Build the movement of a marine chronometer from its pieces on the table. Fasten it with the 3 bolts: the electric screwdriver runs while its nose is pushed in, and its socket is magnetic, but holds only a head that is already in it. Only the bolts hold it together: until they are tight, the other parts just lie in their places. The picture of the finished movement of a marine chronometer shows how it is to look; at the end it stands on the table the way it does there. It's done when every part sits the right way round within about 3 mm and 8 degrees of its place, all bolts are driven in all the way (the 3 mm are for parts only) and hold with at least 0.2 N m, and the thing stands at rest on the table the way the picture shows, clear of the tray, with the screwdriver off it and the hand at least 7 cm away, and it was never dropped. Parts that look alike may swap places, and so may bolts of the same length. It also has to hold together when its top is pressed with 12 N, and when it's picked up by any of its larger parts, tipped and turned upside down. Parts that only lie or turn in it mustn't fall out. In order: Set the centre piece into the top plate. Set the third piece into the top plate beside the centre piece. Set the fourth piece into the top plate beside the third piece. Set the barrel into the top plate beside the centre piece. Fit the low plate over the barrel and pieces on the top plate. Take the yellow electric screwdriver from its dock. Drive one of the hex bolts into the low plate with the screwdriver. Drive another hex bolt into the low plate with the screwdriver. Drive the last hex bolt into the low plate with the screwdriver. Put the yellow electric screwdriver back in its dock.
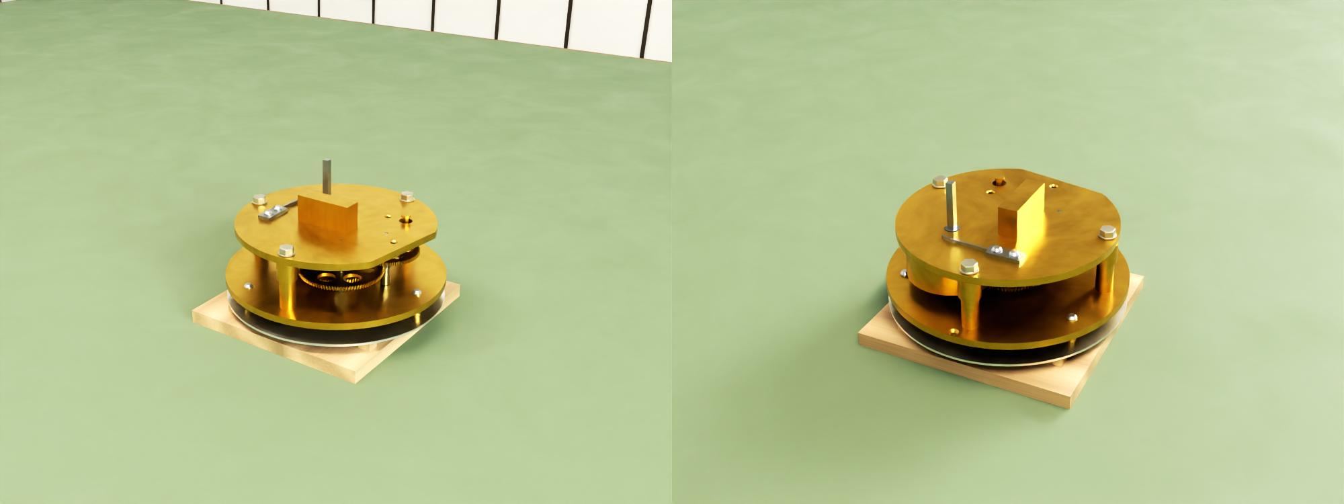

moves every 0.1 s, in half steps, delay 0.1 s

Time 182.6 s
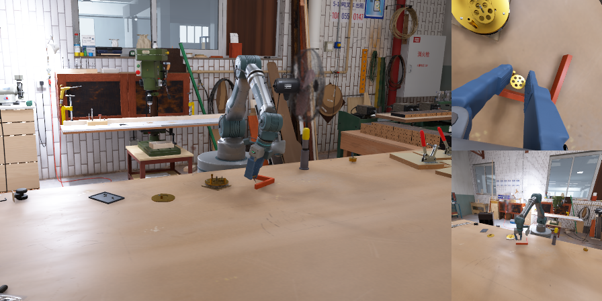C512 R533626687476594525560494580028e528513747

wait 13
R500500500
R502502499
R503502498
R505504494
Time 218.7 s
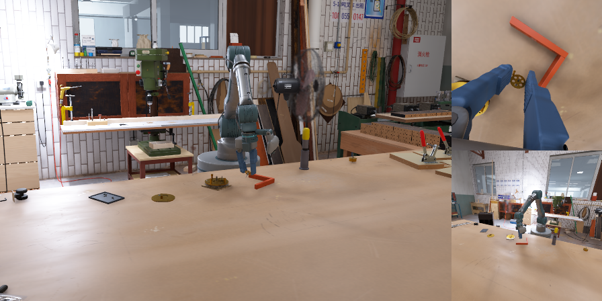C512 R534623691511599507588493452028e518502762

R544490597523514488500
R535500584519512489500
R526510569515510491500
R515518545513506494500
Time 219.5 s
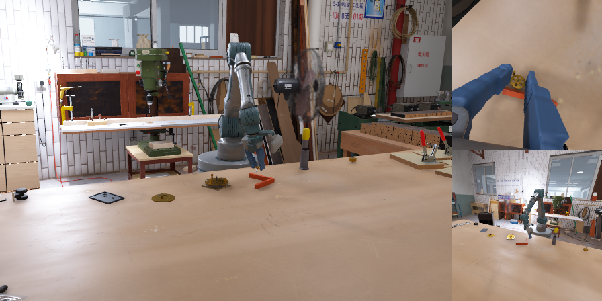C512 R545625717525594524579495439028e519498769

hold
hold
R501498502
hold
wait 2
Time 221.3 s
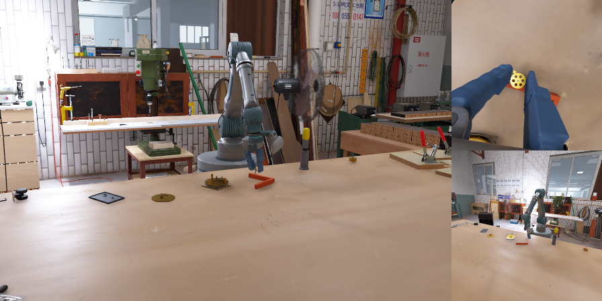C512 R543627714514598511580495441028e520497772

R491498491480500517500
R495498493485500513500
R495498496490500507500
R497496500495500503500
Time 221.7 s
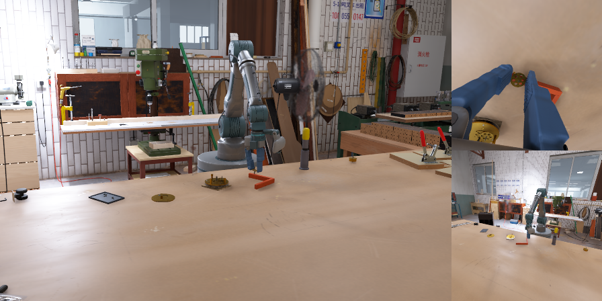C512 R541627712504600499581496441027e521495777

R500490503
R502480506
R498500501
R499508498
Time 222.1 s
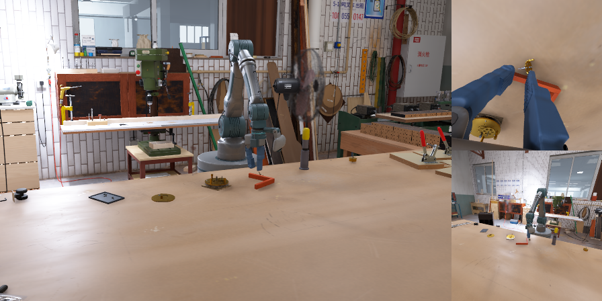C512 R541625712503600497581496441024e521495779

hold
R500496503500500500504
hold
hold
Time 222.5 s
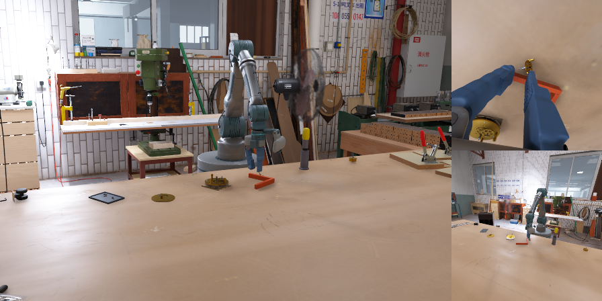C512 R541627712503600498581496441026e521495778

R501498502500500500497
hold
hold
R498498501
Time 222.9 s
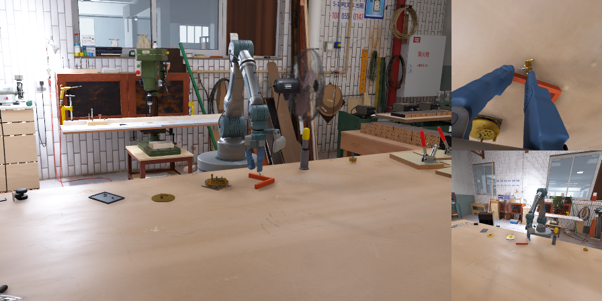C512 R541627712503600498581496441024e521495778

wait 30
R500498503500500500525
hold
hold
hold
hold
hold
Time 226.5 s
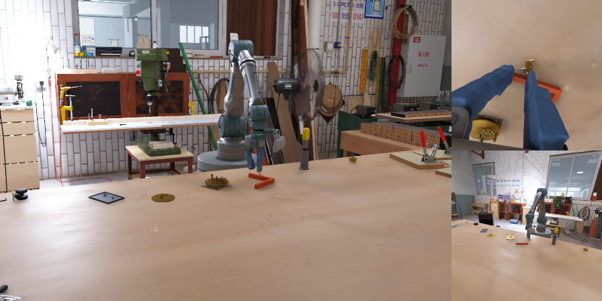C512 R541627712503600498581496441025e521495778

hold
hold
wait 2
R500496500
R500494500
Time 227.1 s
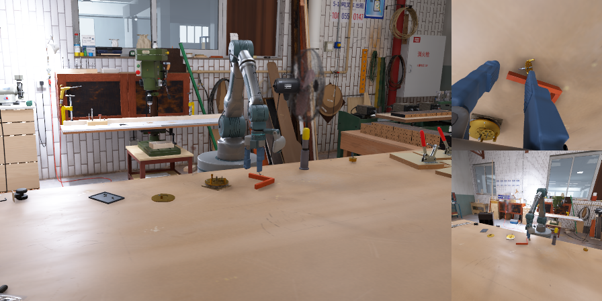C512 R541627712503600498581496441050e521495778

R500490500
R502482499
R502476499
R501472502
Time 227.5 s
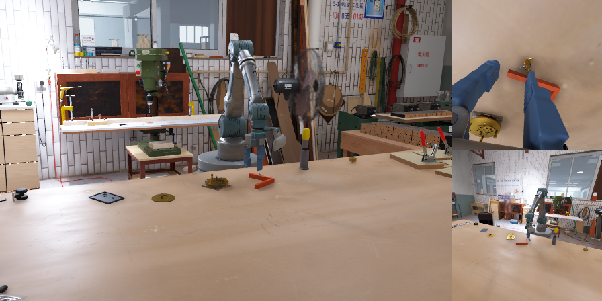C512 R541624711503600498581496441050e521495779

R500472503
R500478503
R500486503
hold
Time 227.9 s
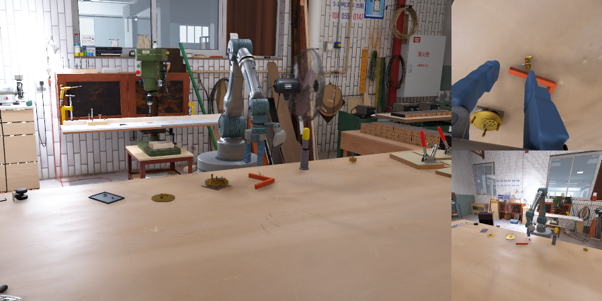C512 R541620712503600498581496441050e520494783

hold
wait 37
R503498500500504500500
R508502501500512500500
R512510503501518502500
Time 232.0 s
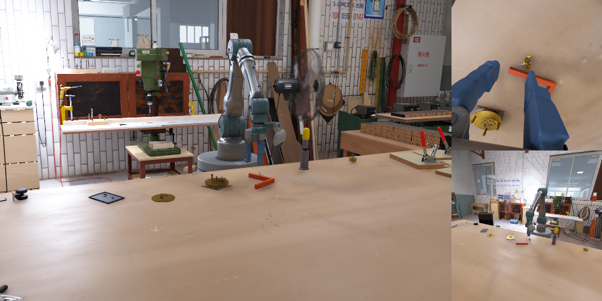C512 R542619712503600498580496440050e520494783

R516518505502524503504
R518522503503526503500
R517522503503524503500
R513518504501516501496
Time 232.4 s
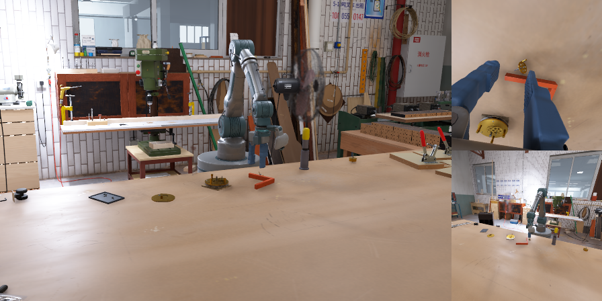C512 R545623712501600499569499428055e522495779

R507512504500508500500
hold
R500500500
hold
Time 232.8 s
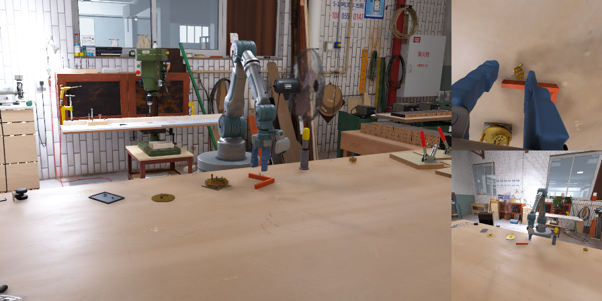C512 R547626712500600500563500423051e524496777

hold
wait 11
R500498503
R500504503
R499510502
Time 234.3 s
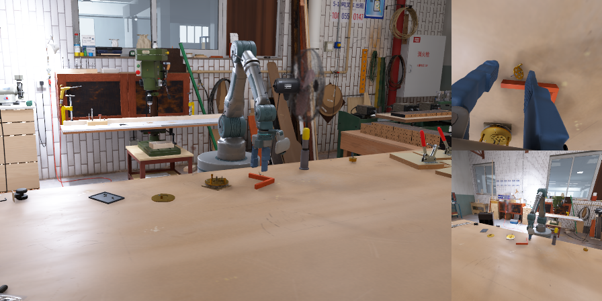C512 R547626712500600500564500423051e524496777

R499520502
R497528503
R498528506
R496522507
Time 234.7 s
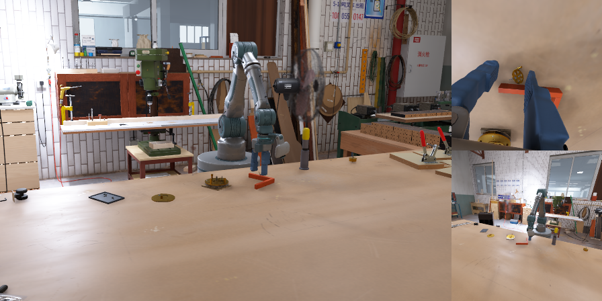C512 R547632712500600500564500423051e525497774

R495512509
R492504509
R490498512
R487498515
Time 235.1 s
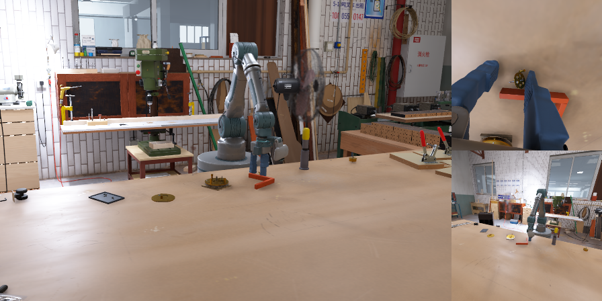C512 R546634714500600500564500423051e525498772

R486498517
R485498519
R483498520
R483498520
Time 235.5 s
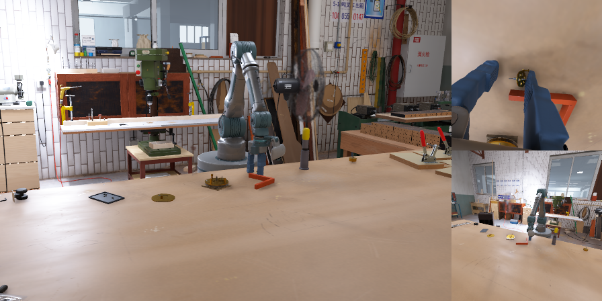C512 R542634717500600500564499423051e524497775

R488498518
R488500518
R485500518
R483498520
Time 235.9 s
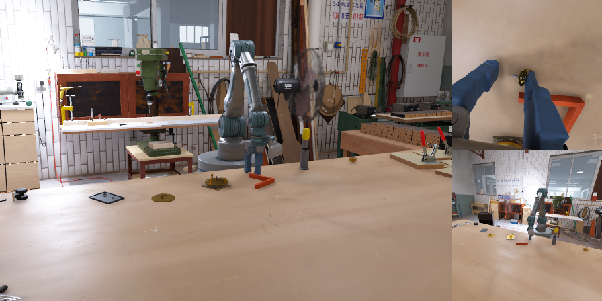C512 R540634721500600499564499423051e522495777

R483498520
R485498519
R485498518
R485498518
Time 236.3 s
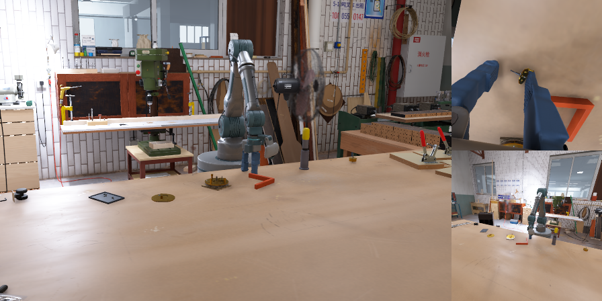C512 R536634725501600500564499423051e521494780

R486498520
R488498518
R491496514
R495496509
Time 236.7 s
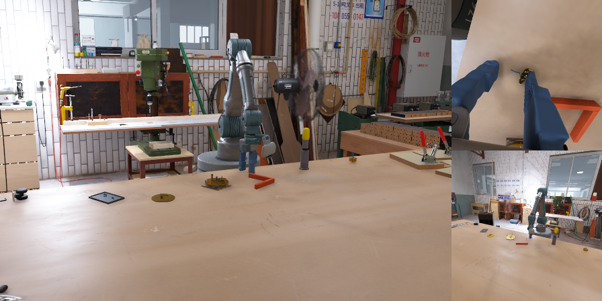C512 R534634728500600499564499423051e519493783

R499490504
R502482501
R501472498
R500468500
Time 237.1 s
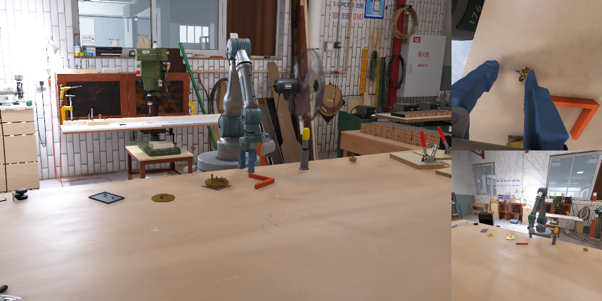C512 R533632729500600500564500423051e519493785

R500472500
R500480500
R500490500
hold
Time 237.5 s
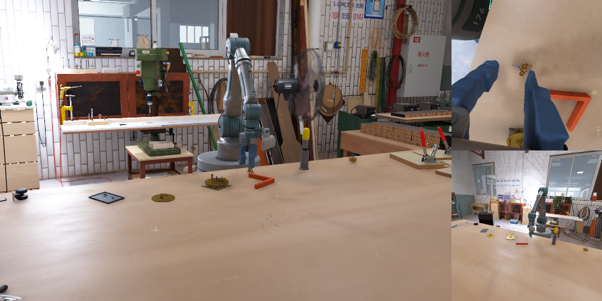C512 R533627728500600500564499423051e517492790

hold
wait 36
R500498503500504500500
R499496502500512500500
R497494500502522501503
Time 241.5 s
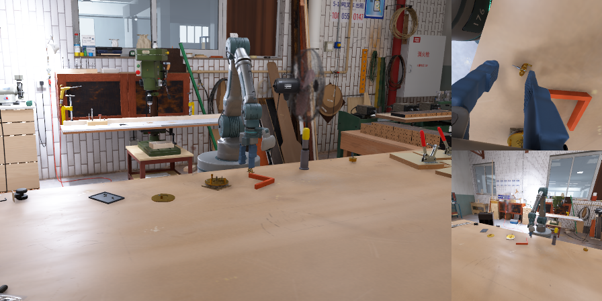C512 R533627729500600500562500421051e517492790

R498494499500534503503
R498494499501546503497
R496494500499556502500
R496494500499562502491
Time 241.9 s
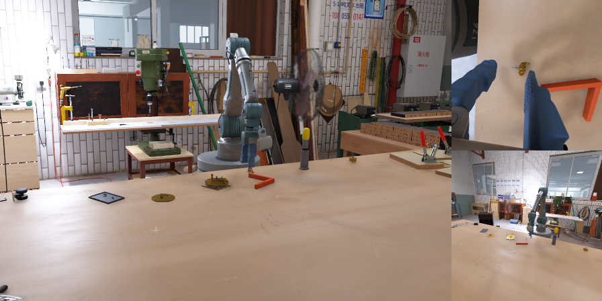C512 R533626728499600500537501407053e517492790

R496494499499564504500
R496492497499564504497
R498492498500564504500
R498494498498564504500
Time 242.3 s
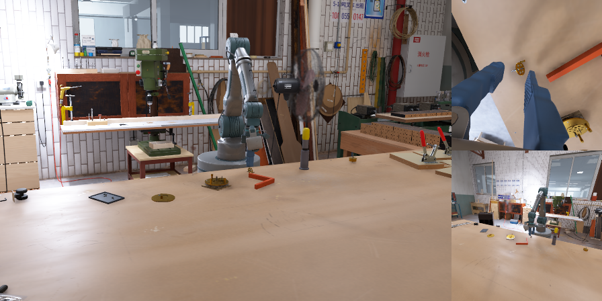C512 R532625727497600501490500400042e517492790

R496494499497564505500
R494496500497562505496
R496496500497558503500
R499502498497550504500
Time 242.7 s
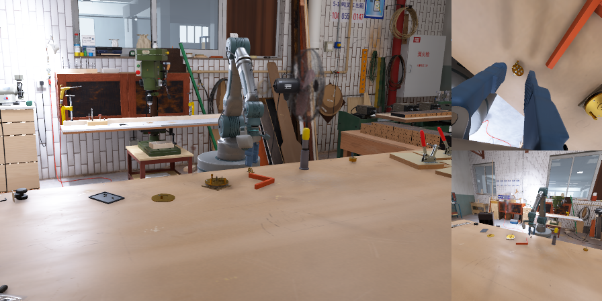C512 R531624727495600501446498416038e518492790

R500506500500540503500
R498508501498526501500
R499508504499514501500
hold
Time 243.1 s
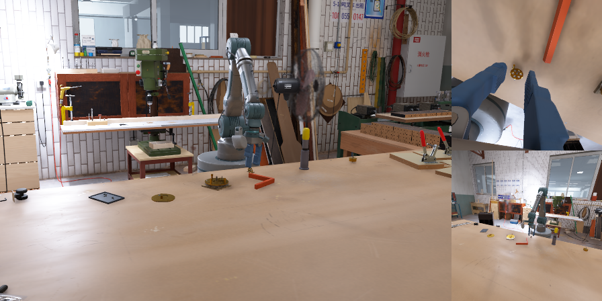C512 R531626726494600501427496432038e518492788

hold
R500498500
hold
hold
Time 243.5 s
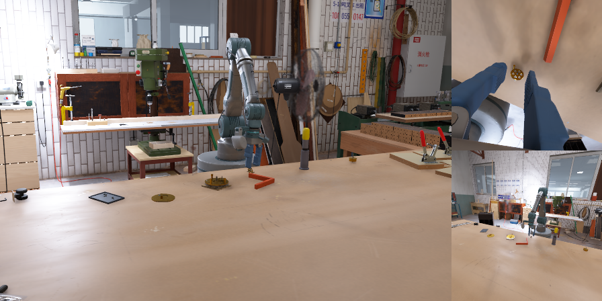C512 R531626727493600501426496433038e518492788

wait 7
R500502503
R499508501
R499516501
R497522500
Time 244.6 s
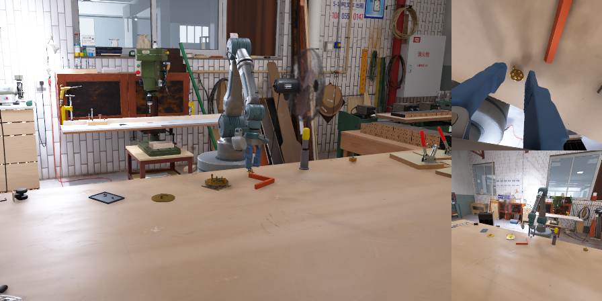C512 R531628727493600501426496433038e519492787

R499522501
R501518501
R502512504
R502506504
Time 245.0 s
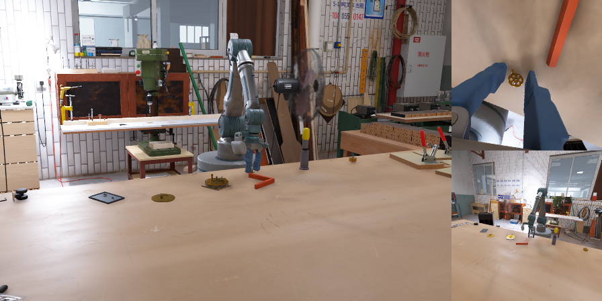C512 R531633727493600502426496433038e520494783

R502502504
hold
hold
R499498501500500500487
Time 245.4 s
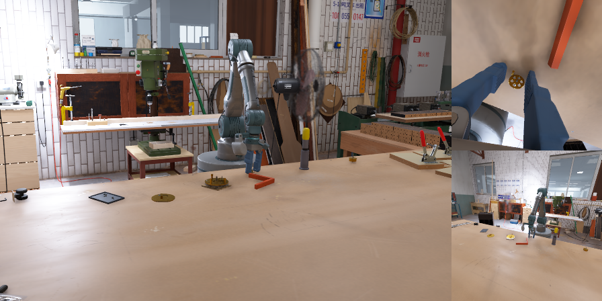C512 R532633727493600501426496433038e520494782

hold
hold
R501498501
hold
R500496503500500500495
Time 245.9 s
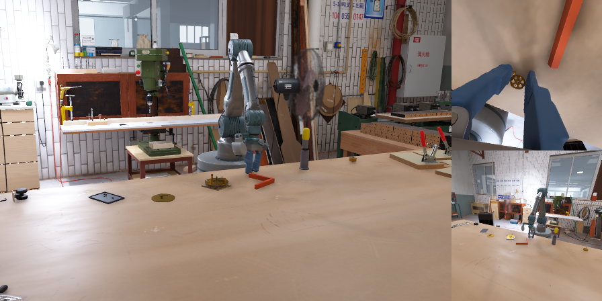C512 R532633727493600501426496433028e520494782

R499496501
R499498501
hold
hold
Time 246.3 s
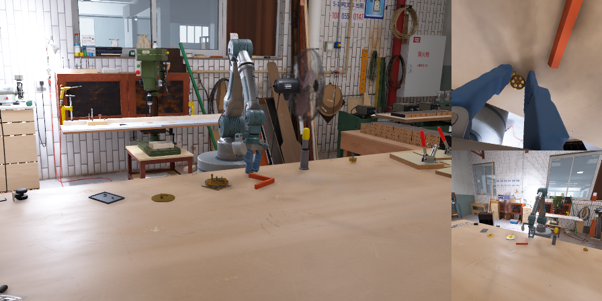C512 R532633727493600502426496433028e520494782

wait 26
R501494501
R501488501500498497500
R503482500500492497500
R504480496503484497500
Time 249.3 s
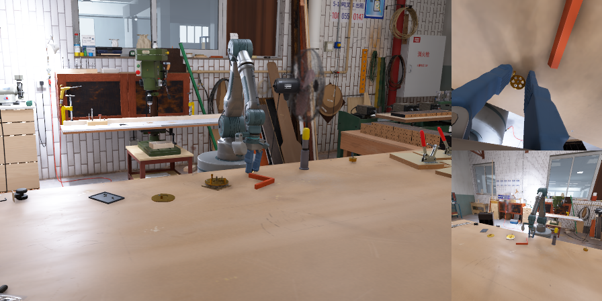C512 R532632727494600502426496432028e520494783

R508478494506472494500
R510480493507462490500
R513482494508452488500
R516486491508444487500
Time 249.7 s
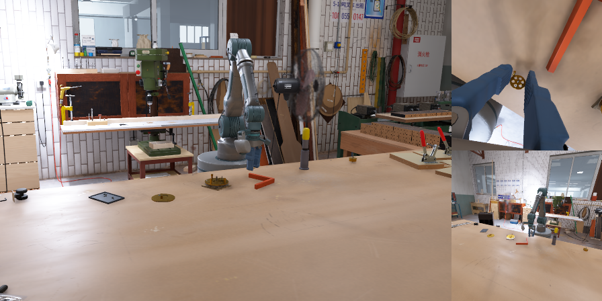C512 R533628726497600504441502419028e519493784

R515488491507440484500
R515488491506440484500
R518486490504440482500
R520486489504440481500
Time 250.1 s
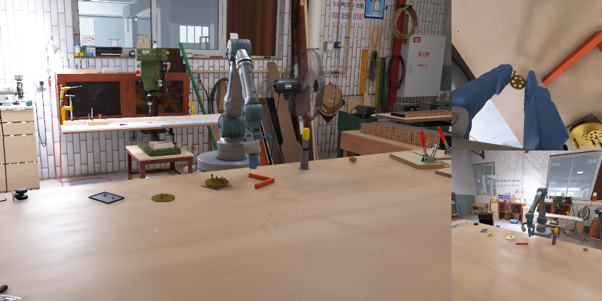C512 R537626724504599510481511403028e519494782

R519490492504440479500
R518490490502442480500
R517488490500442480500
R518488492499442477500
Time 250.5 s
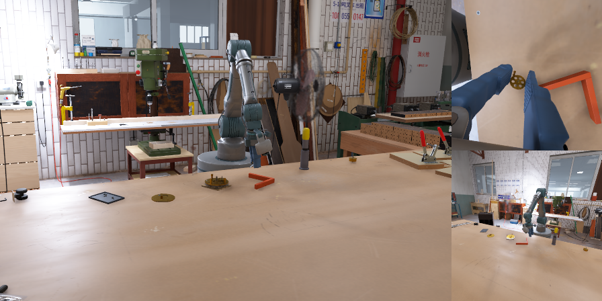C512 R541624721512598517526513404028e519495777

R518490491498442476500
R517494493497446479500
R514500492496454481500
R509508495497464485500
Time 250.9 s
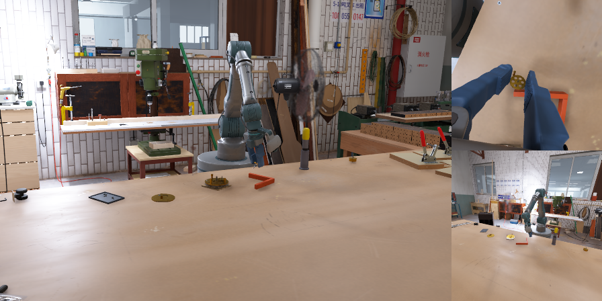C512 R544622719519596522565505424028e519497773

R504512493498478490500
R502514496499488493500
R500512500
R498508501
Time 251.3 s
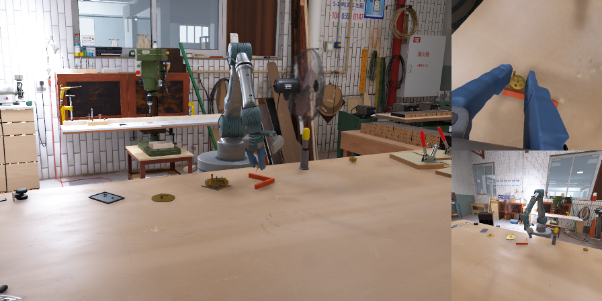C512 R546625717523594525578498438028e519499769

R498504501
hold
hold
hold
